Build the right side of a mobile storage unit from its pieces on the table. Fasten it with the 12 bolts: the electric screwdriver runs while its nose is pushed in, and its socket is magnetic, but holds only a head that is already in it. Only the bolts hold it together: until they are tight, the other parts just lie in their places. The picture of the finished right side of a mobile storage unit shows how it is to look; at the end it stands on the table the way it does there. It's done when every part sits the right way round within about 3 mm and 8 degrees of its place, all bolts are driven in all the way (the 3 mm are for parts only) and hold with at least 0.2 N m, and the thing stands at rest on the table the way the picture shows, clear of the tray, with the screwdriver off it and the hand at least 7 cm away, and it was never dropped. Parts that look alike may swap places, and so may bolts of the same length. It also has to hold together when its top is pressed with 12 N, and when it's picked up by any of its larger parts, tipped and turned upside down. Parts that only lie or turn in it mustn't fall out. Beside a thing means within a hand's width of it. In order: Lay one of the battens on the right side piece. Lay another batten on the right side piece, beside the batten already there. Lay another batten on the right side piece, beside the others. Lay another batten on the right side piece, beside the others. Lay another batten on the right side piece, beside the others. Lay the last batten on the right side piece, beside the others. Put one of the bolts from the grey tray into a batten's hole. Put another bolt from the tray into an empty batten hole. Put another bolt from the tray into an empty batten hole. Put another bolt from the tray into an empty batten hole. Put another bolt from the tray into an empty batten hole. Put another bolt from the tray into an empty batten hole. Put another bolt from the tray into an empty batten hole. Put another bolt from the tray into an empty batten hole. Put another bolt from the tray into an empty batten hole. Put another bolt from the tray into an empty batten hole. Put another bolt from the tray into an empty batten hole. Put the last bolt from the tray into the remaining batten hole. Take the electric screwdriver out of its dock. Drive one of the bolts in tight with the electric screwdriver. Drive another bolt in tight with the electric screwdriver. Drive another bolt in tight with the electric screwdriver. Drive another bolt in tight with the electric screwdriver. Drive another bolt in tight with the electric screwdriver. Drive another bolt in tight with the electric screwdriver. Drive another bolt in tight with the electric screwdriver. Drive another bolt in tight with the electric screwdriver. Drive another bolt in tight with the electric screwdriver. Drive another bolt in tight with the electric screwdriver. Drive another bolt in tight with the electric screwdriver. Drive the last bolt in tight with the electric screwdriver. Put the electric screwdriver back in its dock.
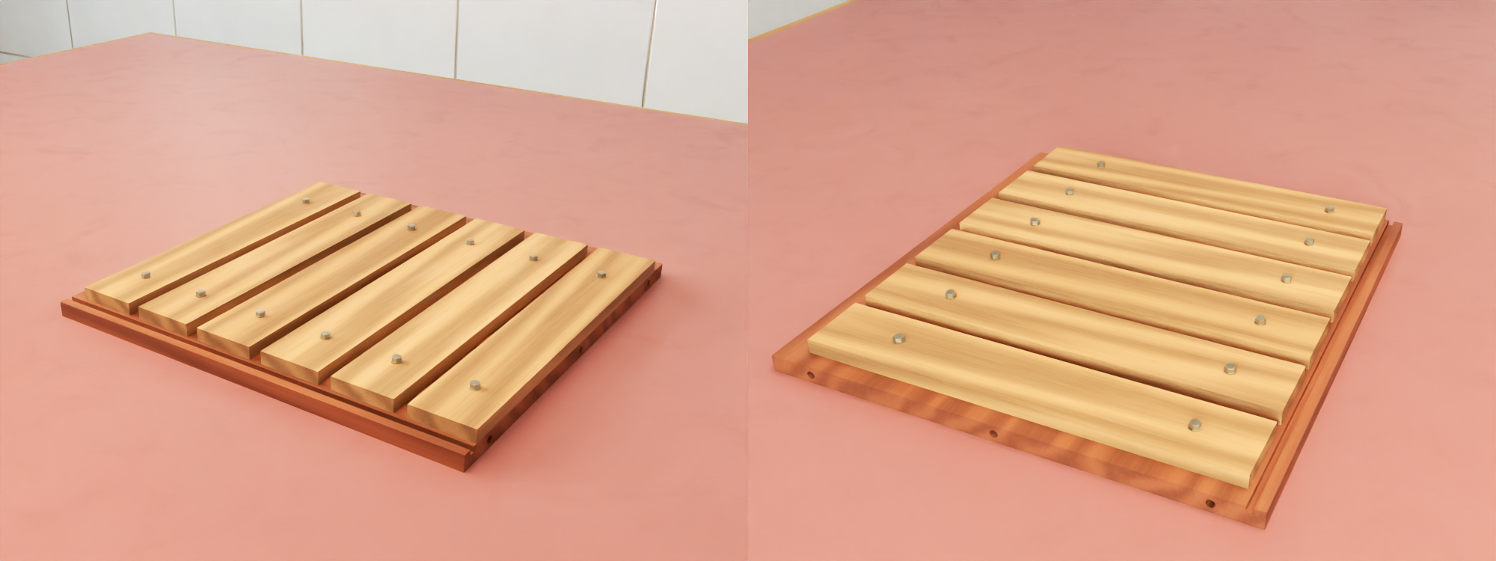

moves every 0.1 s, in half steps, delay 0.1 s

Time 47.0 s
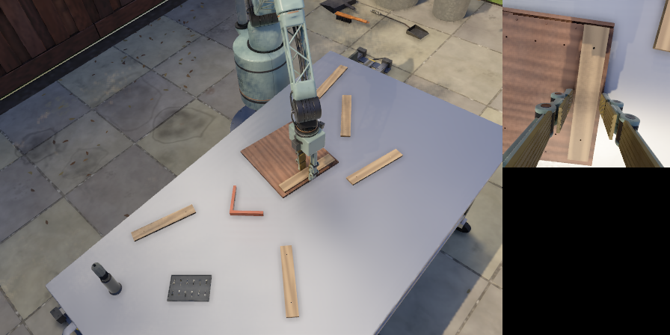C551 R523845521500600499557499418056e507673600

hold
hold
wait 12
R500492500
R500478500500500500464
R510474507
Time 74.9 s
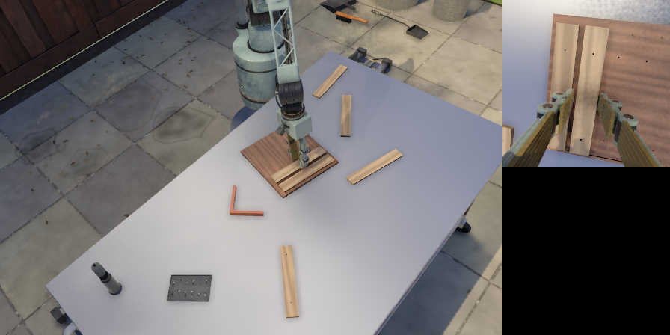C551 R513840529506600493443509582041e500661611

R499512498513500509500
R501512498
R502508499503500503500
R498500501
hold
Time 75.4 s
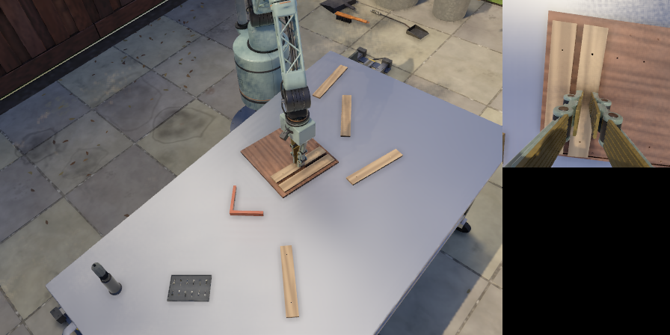C551 R512843529500600502443499582014e503665606

hold
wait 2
R500502500
R500504500
R500506500
R500506500
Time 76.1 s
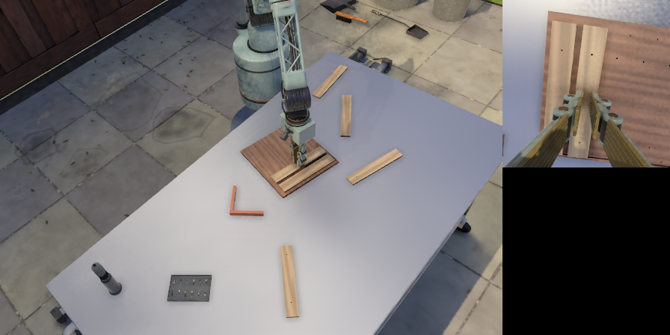C551 R512843529500600501443499582014e503666606

R499508498
R499510498
R500500500
hold
hold
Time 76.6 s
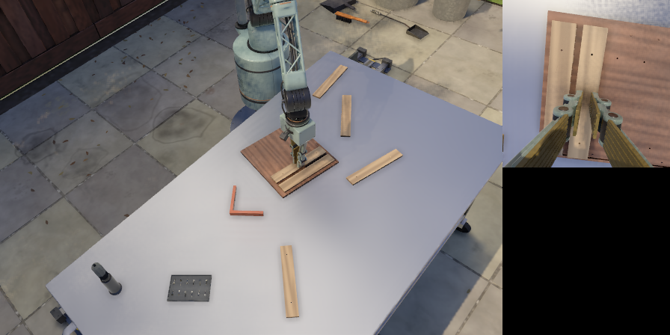C551 R512843529500600502443499582014e503666606

hold
hold
hold
hold
hold
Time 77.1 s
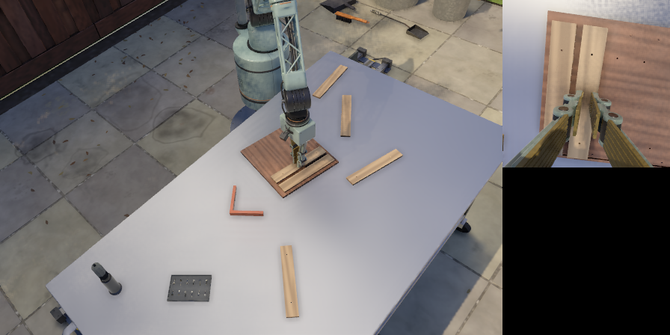C551 R512843529500600501443499582014e503666606

R498500501
hold
R499502498
hold
R501502498
R501502498
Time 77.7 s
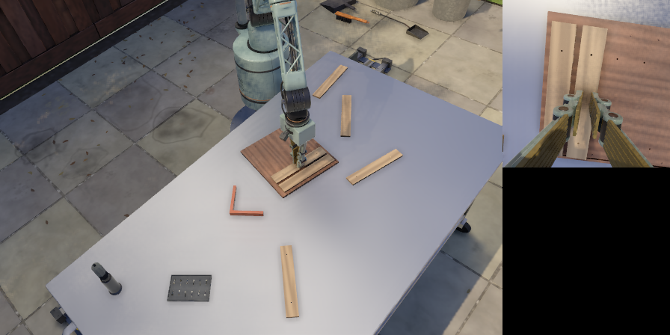C551 R512843529500600502443499582014e503666606

R503500495
hold
R503502497
R501502498
R501500496500500500536
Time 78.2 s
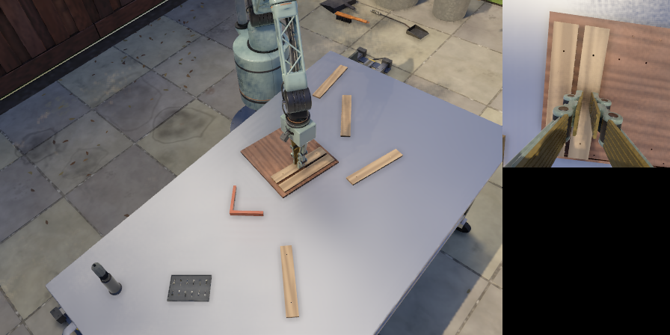C551 R513843528500600502443499582014e503666605

R499488498
R499472502
R498464507
R498470509
R500482506
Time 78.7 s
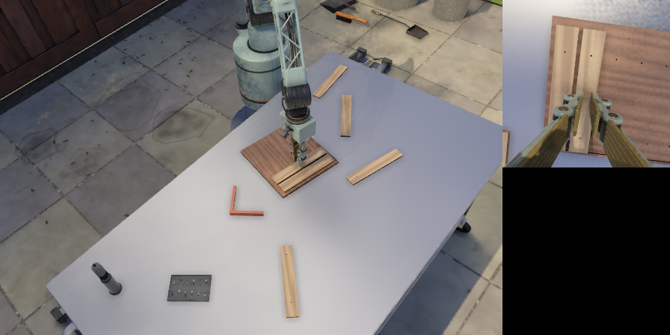C551 R513838528500600501443499582014e503664608

hold
hold
R500500500
hold
hold
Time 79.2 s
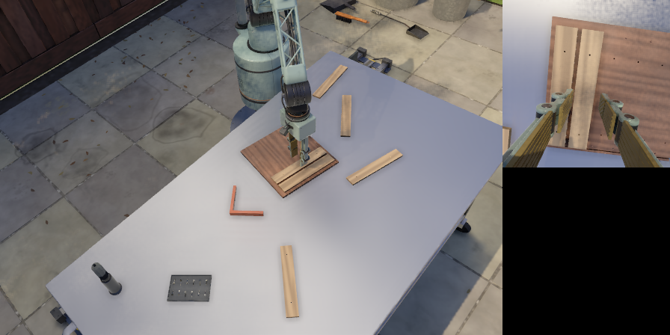C551 R513837529500600502443499582050e503662610

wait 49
R500500500500500500514
R501488502
R501468502500498500500
R513452517500492500500
R532448541500486500500
R549460563500482500500
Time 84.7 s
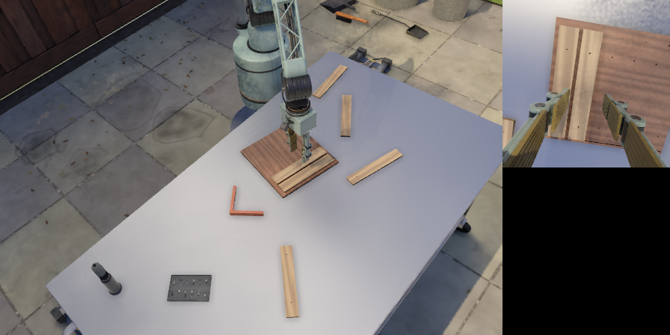C551 R514830531500600501440499580064e503659613

R554478572500478500500
R557496577502476499500
R561502580502474499500
R562502580502474499500
R563500582504474499500
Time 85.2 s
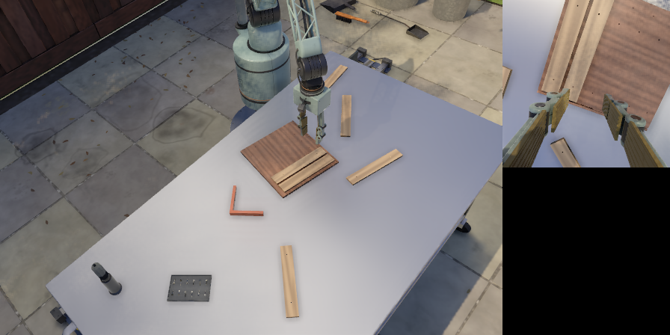C551 R529826550499600500425500566064e510650627

R562500584504472499500
R564502584504472499500
R564502584504472499500
R565500581504472499500
R565498581503472497500
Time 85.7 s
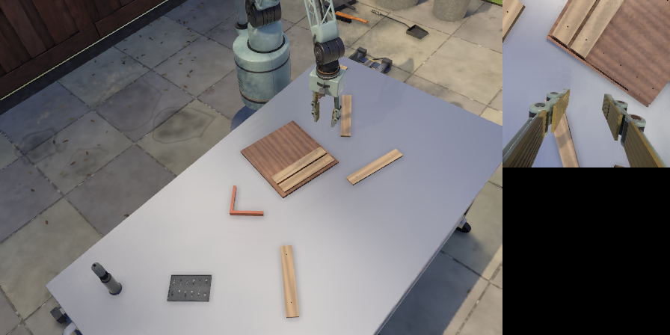C551 R546826571498600500411499545064e519645638

R567502581503474497500
R567502581504476499500
R564502579504476499500
R559502575503478497500
R553502570503482497500
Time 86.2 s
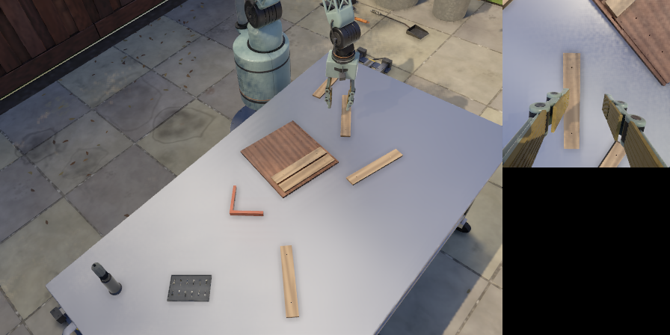C551 R564827592498600499403498524064e529641649

R547500561505486496500
R542498551505490496500
R528498533
hold
hold
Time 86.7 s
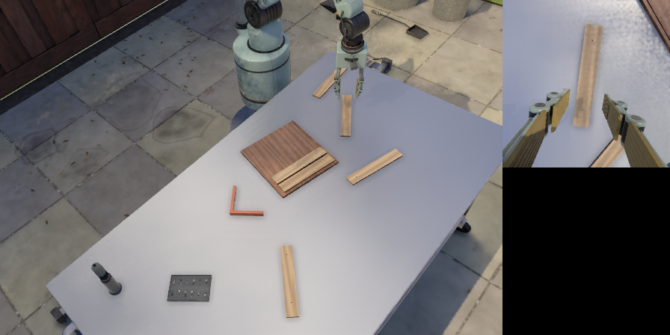C551 R574826605498600500401498515064e535639657

hold
R500500500
R500500500500500500500
hold
hold
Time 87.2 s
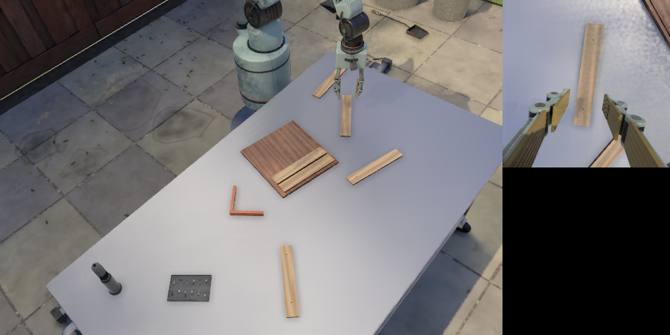C551 R574826605499600501401499515064e535640657

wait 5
R499508496
R498526486
R500546477
R500562471
R497566476
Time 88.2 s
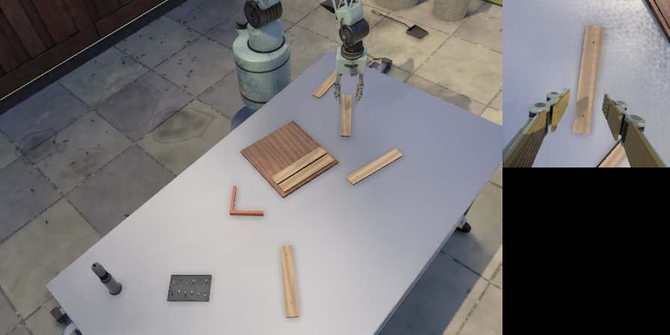C551 R574833601499600501401499515064e537642652

R497560482
R500548492
R501538498
R500528500
hold
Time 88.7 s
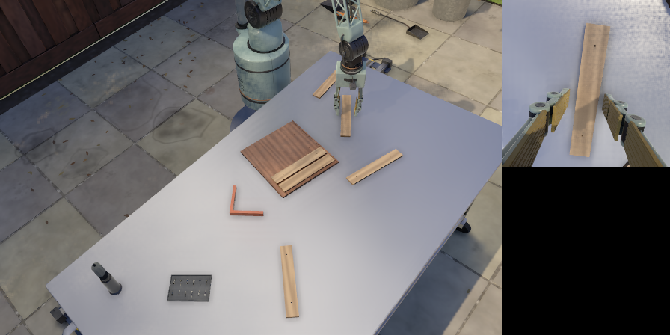C551 R574846598499600501401499515064e544652640

R500502500
hold
R500500500500500500461
hold
hold
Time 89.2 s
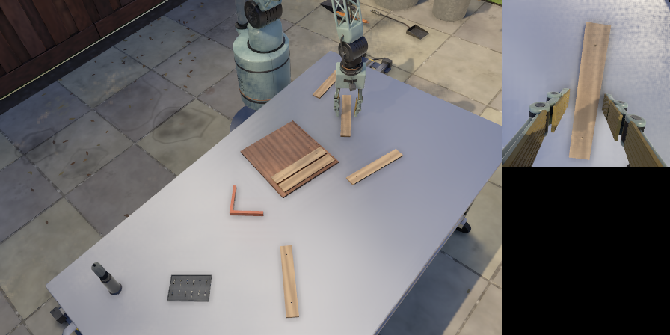C551 R574847598499600501401499515062e545652639

hold
hold
hold
hold
hold
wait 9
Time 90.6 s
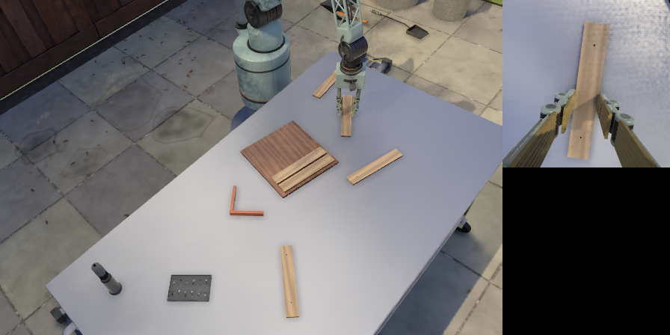C551 R574847598499600501401499515041e545652639

hold
R500486500500496500500
R498464499500492500500
R488448493498482501500
R476446482498470501500
R464460469499464502500
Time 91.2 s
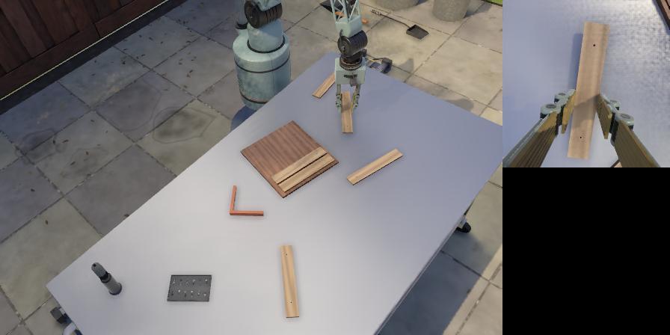C551 R573840597499600500400499505041e541648644

R458474462499462502500
R457488458499462502500
R457492458497462503500
R457494460495462504500
R460496463495462504500
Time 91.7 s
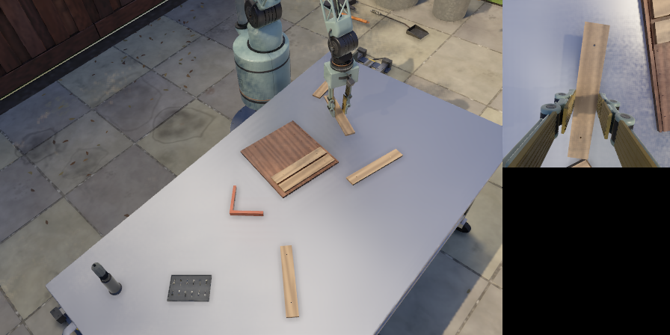C551 R563834588499600499405499470041e531645643

R461496465495462504500
R462498467497462505500
R462500469497462503500
R462500469497462503500
R462498467497462503500
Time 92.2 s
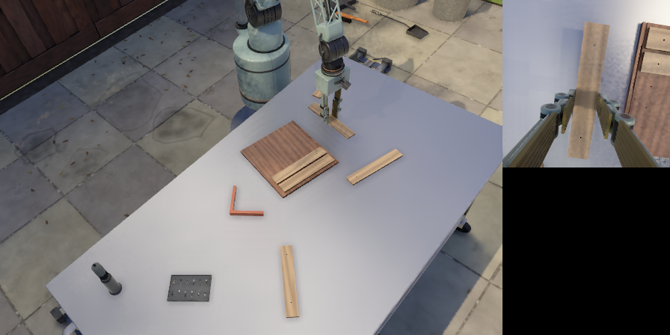C551 R553834580498600496421496439041e525645639

R463498467495462504500
R465500466495462504500
R465500466497464503500
R463500467497462503500
R462502467497462503500
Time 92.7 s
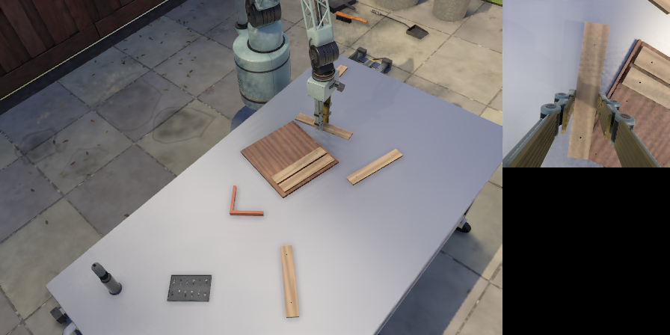C551 R544834572499600493446494416041e520646636

R460502470496462501500
R462500467496462501500
R462498467497462503500
R463498467497462503500
R463498467497462503500
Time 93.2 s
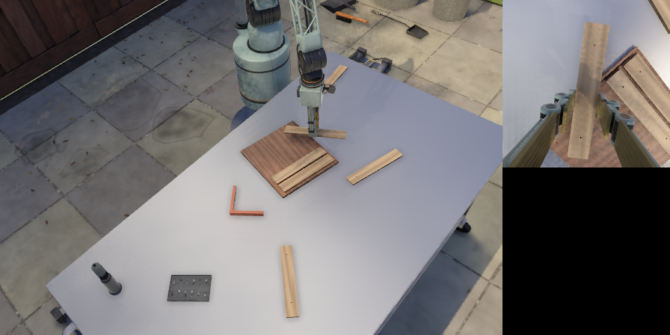C551 R534834565501600491479492403041e513647632

R463498465497462503500
R462500463497464503500
R462500461496464501500
R458500462496462501500
R454500463494462502500
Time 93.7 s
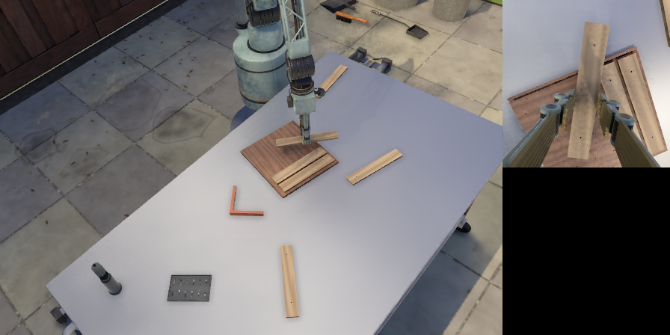C551 R524834556503599490513490401041e506649627

R455502461494462502500
R455502461497462503500
R457506458497462503500
R456508456497464503500
R465518464497470503500
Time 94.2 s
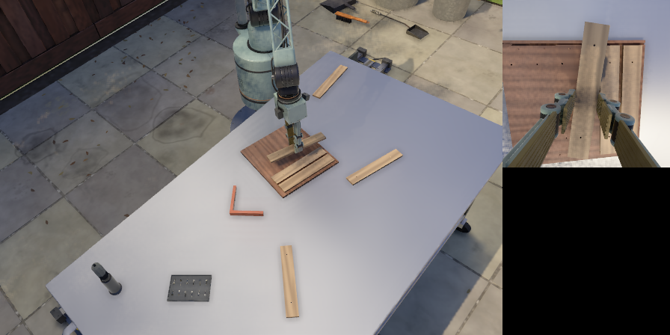C551 R512834546506599489546488412041e498652622

R477528477496480501500
R489526491496490501500
hold
hold
R500498500
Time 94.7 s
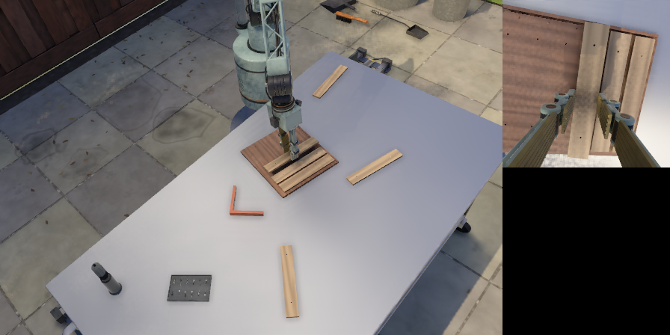C551 R507839543507599489557487419041e495656616

hold
hold
hold
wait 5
R500508500
R498518499
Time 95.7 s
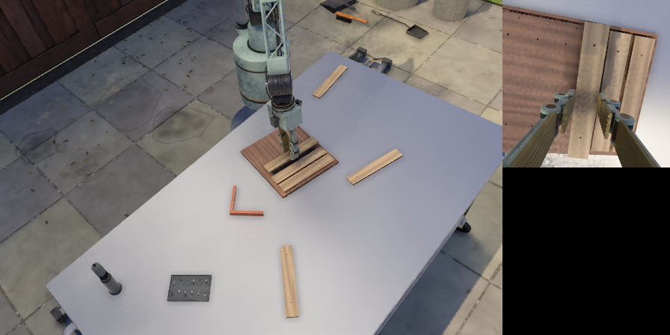C551 R507839542507599488557487419041e495656616

R498524499
R498522499
R499514498
hold
hold
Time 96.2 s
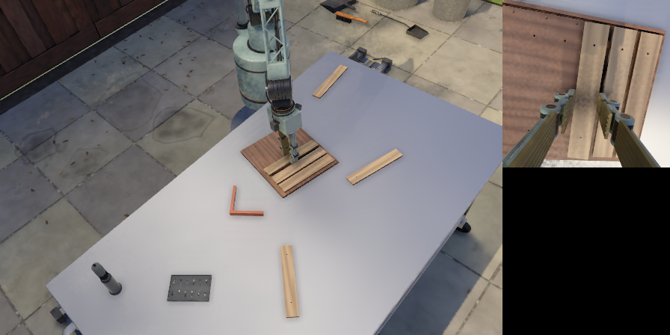C551 R507844542506599489557487419041e495659613

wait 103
R501502502
hold
R501502502500500500514
R500502500500500500509
hold
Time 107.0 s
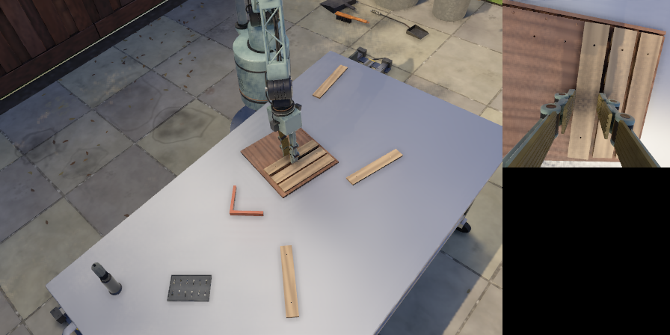C551 R507844542507599489557487419041e495659613

R500500500
hold
hold
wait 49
R500500500500500500514
R502486499
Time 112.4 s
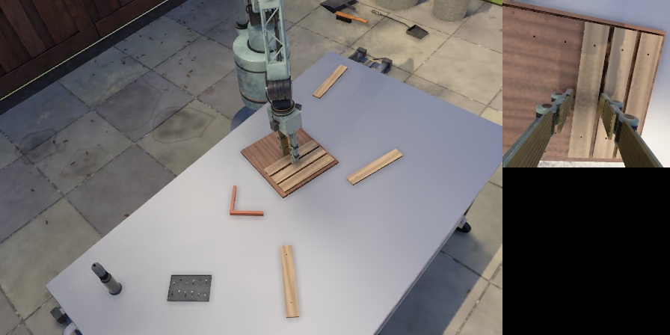C551 R507844542507599489557487419050e495659613

R506464498
R527446492501500502500
R554442485503502503500
R581456479
R597474474505502503500
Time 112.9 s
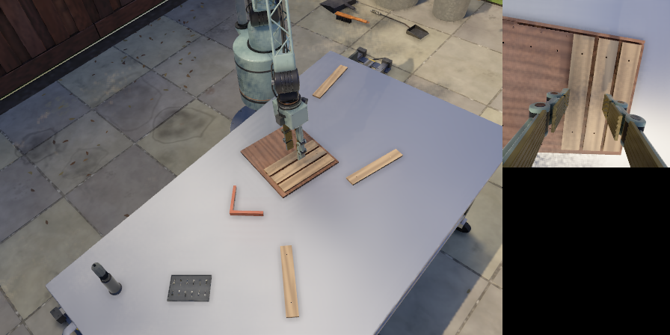C551 R514834540506599489557488418064e498655618

R607490474505502503500
R613496474504502501500
R612494476504502501500
R608492471504502499500
R605494468504502499500
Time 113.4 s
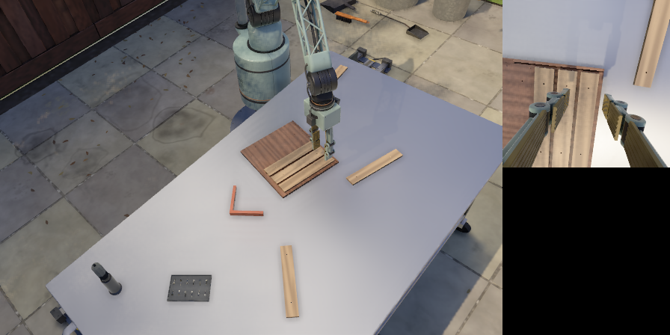C551 R542830534502600494555494417064e514659616

R603494468502502499500
R606494472502502499500
R605494474502502499500
R597496476502502499500
R590496480502502499500
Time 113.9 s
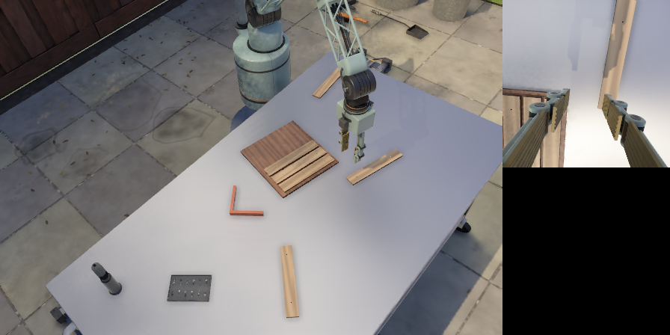C551 R568828526499600497553498415064e530668611

R577494480
R567492481
R542494486499500496500
hold
R501500498
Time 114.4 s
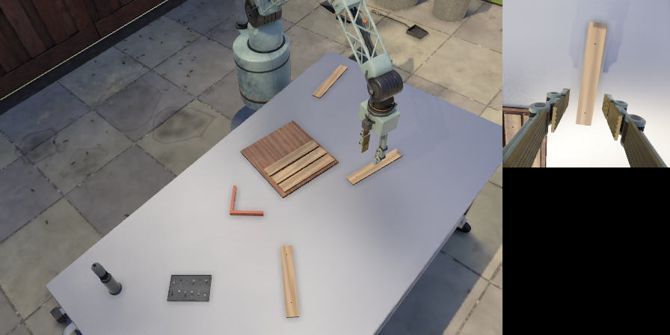C551 R585827522499600499553500415064e541675608

hold
hold
hold
hold
hold
hold
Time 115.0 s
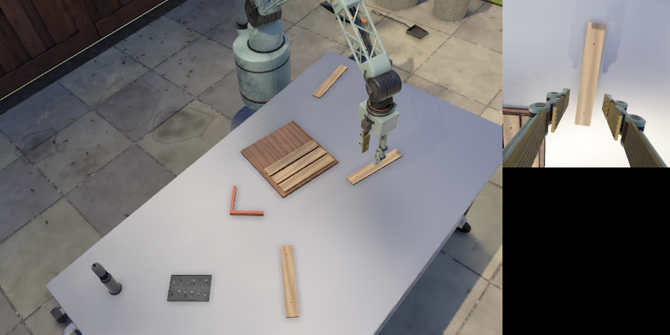C551 R585827522500600498553498415064e540675609

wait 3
R502502501
R512518505
R522536510
R529558515
R530566516
R522566512500500500500
